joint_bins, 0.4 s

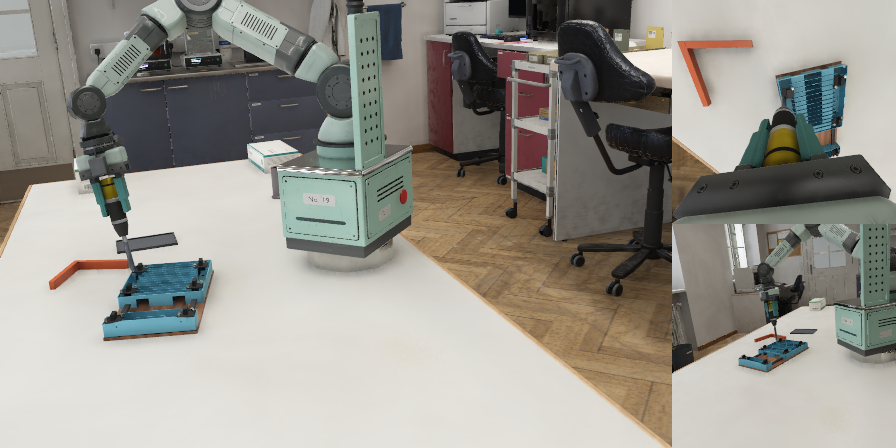R joints -18 52 34 89 -23 55 -65, 383 319 934, -18 1 -98, -83 -53 15, 34. Camera -783 1411 1347, 48 -83 -30, -87 -48 -6

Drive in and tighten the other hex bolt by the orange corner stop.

113 109 116 159 112 96 155 1
